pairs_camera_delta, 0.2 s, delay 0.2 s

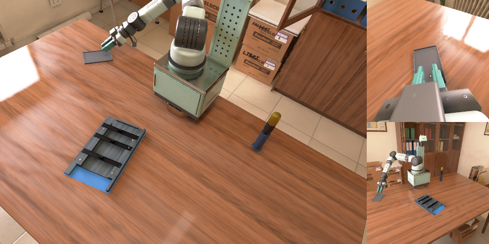R -421 -401 1389, -82 51 26, -31 -77 56, 23. Camera 1703, 12 -62 -78

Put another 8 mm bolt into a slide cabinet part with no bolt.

position x=-1 y=+4 z=+5 grip=-14
